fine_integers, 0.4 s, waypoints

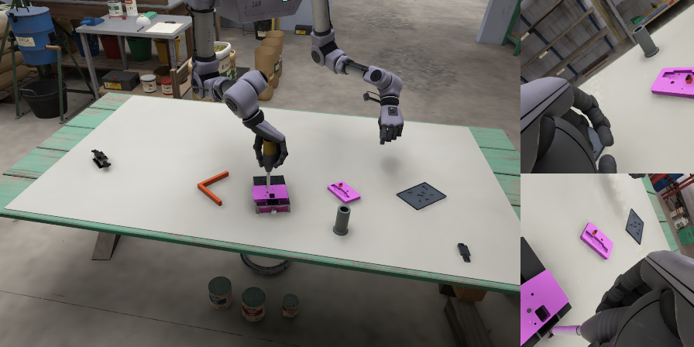R 372 -216 193, 22 -21 -95, 32 94 -13, 26, tips 15 26 124, 22 67 126, 5 67 125, -12 59 122, -31 61 109. L 421 271 122, 13 -11 -98, -75 64 -17, 1, tips 15 -35 108, 22 -58 110, 5 -44 74, -11 -40 66, -27 -38 59. Base. Camera 1130 -797 827, -66 48 -58, 58 82 1
37174,-21554,19299,4377,28414,-2560,2614,1514,2557,12423,2223,6689,12601,500,6654,12467,-1186,5932,12180,-3096,6086,10932,42113,27144,12226,-12871,27773,-2433,88,1520,-3506,10827,2186,-5797,10954,500,-4391,7368,-1132,-4018,6590,-2713,-3801,5939,0,0,0

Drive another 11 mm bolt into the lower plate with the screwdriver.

37039,-21638,19373,4373,28420,-2605,1133,2081,6463,10724,2021,4119,11638,500,5259,11802,-1203,5925,12183,-3159,6162,10936,41951,27045,12169,-12879,27778,-2469,94,1530,-3518,10828,2137,-5772,10941,500,-4392,7378,-1136,-4017,6600,-2718,-3799,5948,1747,1667,-601
